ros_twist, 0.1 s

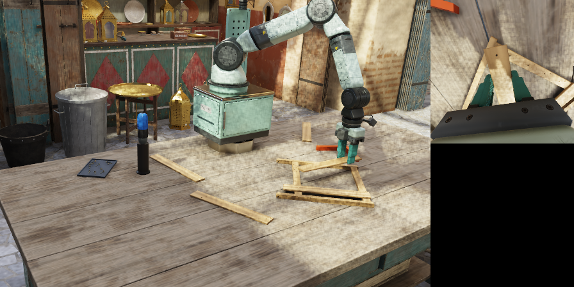R 431 197 62, 0 0 -100, 100 -7 0, 39. Camera 1391 -1048 645, -77 54 -35, 56 83 4

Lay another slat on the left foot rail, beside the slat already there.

twist: {linear: {x: 0.148, y: -0.158, z: -0.005}, angular: {x: -0.05, y: -0.05, z: -0.94}}
gripper: {position: 0.030}
